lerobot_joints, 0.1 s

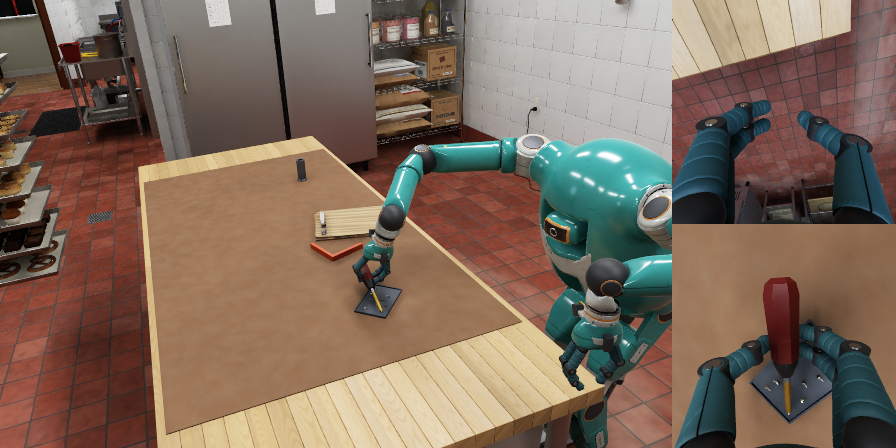R joints 101 57 -81 87 68 -84 -123, 619 -255 809, 24 -29 -93, -97 -1 -24, 24, tips 0 -21 145, 12 21 146, -12 21 146. L joints 70 105 -47 118 -79 81 -161, 411 399 893, 0 0 -100, -96 27 0, 29, tips 0 24 145, 12 -22 146, -12 -23 146. Torso joints 401. Base. Camera 1093 1001 1669, -26 -85 -45, -94 33 -7
{"right_j1.pos": 100.6, "right_j2.pos": 57.2, "right_j3.pos": -81.0, "right_j4.pos": 86.7, "right_j5.pos": 68.1, "right_j6.pos": -83.5, "right_j7.pos": -122.6, "right_grip.pos": 19, "right_thumb_x.pos": 0.0, "right_thumb_y.pos": -20.7, "right_thumb_z.pos": 144.7, "right_index_x.pos": 11.5, "right_index_y.pos": 20.6, "right_index_z.pos": 145.9, "right_middle_x.pos": -11.5, "right_middle_y.pos": 20.7, "right_middle_z.pos": 146.1, "left_j1.pos": 69.6, "left_j2.pos": 105.3, "left_j3.pos": -47.2, "left_j4.pos": 117.7, "left_j5.pos": -78.8, "left_j6.pos": 80.6, "left_j7.pos": -160.8, "left_grip.pos": 23, "left_thumb_x.pos": 0.0, "left_thumb_y.pos": 23.9, "left_thumb_z.pos": 145.5, "left_index_x.pos": 11.5, "left_index_y.pos": -22.3, "left_index_z.pos": 146.4, "left_middle_x.pos": -11.5, "left_middle_y.pos": -22.7, "left_middle_z.pos": 146.4, "t1.pos": 401.1, "forward.pos": 0.0, "left.pos": 0.0, "turn_left.pos": 0.0}

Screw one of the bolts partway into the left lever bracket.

{"right_j1.pos": 100.8, "right_j2.pos": 56.1, "right_j3.pos": -80.9, "right_j4.pos": 86.3, "right_j5.pos": 68.0, "right_j6.pos": -83.9, "right_j7.pos": -122.1, "right_grip.pos": 8, "right_thumb_x.pos": 0.0, "right_thumb_y.pos": 1.1, "right_thumb_z.pos": 135.3, "right_index_x.pos": 11.5, "right_index_y.pos": 2.7, "right_index_z.pos": 139.1, "right_middle_x.pos": -11.5, "right_middle_y.pos": 3.1, "right_middle_z.pos": 139.9, "left_j1.pos": 69.6, "left_j2.pos": 105.4, "left_j3.pos": -47.2, "left_j4.pos": 117.6, "left_j5.pos": -78.6, "left_j6.pos": 80.5, "left_j7.pos": -160.9, "left_grip.pos": 23, "left_thumb_x.pos": 0.0, "left_thumb_y.pos": 23.8, "left_thumb_z.pos": 145.5, "left_index_x.pos": 11.5, "left_index_y.pos": -23.2, "left_index_z.pos": 146.3, "left_middle_x.pos": -11.5, "left_middle_y.pos": -22.8, "left_middle_z.pos": 146.4, "t1.pos": 401.2, "forward.pos": -0.1, "left.pos": -0.1, "turn_left.pos": 0.0}
